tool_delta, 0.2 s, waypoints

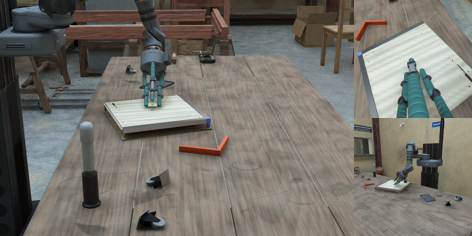R -94 582 1863, 0 70 -72, -86 -37 -35, 38. Base. Camera 649, 0 33 94, 100 1 0

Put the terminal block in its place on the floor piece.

R499500500498503500518
